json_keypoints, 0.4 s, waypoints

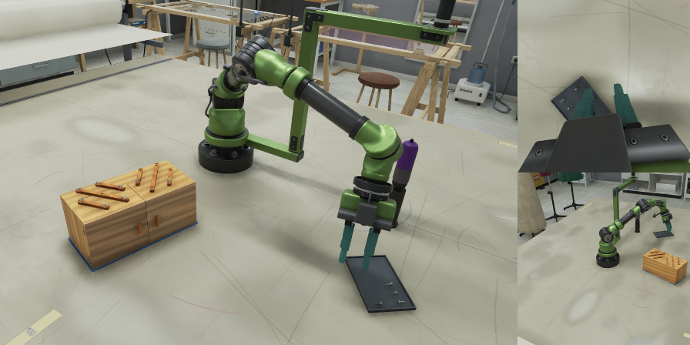R 296 504 848, 35 7 -93, 19 -98 0, 32. Camera 879 607 1348, -75 -42 -51, -52 85 6
{"arm": {"points": [254.1, 495.5, 960.5, 291.2, 529.0, 848.4, 301.1, 478.0, 848.5]}}

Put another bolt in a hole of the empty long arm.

{"arm": {"points": [243.5, 544.5, 945.5, 265.9, 592.8, 834.3, 295.8, 544.4, 833.9]}}
